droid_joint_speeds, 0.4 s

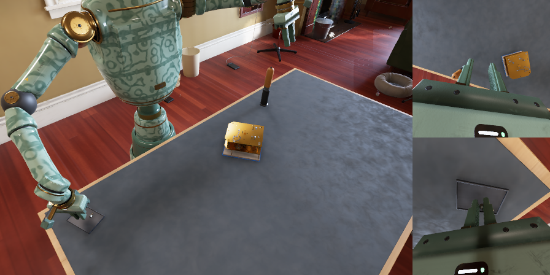R joints 35 63 -59 64 105 -75 -120, 363 -529 40, -9 10 -99, -70 -71 -1, 11. L joints 90 70 -66 101 118 -122 74, 485 437 442, 30 14 -94, 10 -99 -12, 33. Torso joints 414. Base. Camera 1026 -527 866, -54 50 -68, 68 74 0

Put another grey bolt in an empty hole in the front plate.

[-0.13, 0.19, 0.07, 0.80, -0.18, 0.31, 0.05, 1.00, 0.00, 0.00, 0.00, 0.00, 0.00, 0.00, 0.00, 0.70, 0.000, 0.000, 0.000, 0.000]
